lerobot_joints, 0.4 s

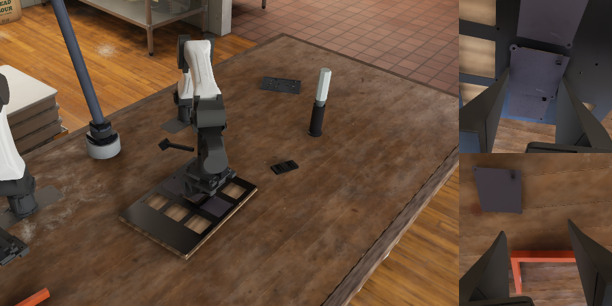R joints -38 3 113 64 90 -45, 236 -480 70, 0 0 -100, -11 99 0, 75. L joints 38 37 72 69 89 43, 361 28 43, 1 -2 -100, -10 99 -2, 60. Camera 1034 -653 883, -51 62 -60, 75 66 4
{"right_j1.pos": -38.5, "right_j2.pos": 3.1, "right_j3.pos": 113.0, "right_j4.pos": 63.8, "right_j5.pos": 90.2, "right_j6.pos": -44.5, "right_grip.pos": 100, "left_j1.pos": 37.6, "left_j2.pos": 37.5, "left_j3.pos": 72.3, "left_j4.pos": 69.0, "left_j5.pos": 89.5, "left_j6.pos": 43.5, "left_grip.pos": 80}

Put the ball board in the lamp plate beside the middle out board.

{"right_j1.pos": -50.7, "right_j2.pos": 8.0, "right_j3.pos": 111.7, "right_j4.pos": 60.2, "right_j5.pos": 90.0, "right_j6.pos": -44.0, "right_grip.pos": 99, "left_j1.pos": 37.6, "left_j2.pos": 37.5, "left_j3.pos": 72.3, "left_j4.pos": 69.0, "left_j5.pos": 89.5, "left_j6.pos": 43.5, "left_grip.pos": 77}
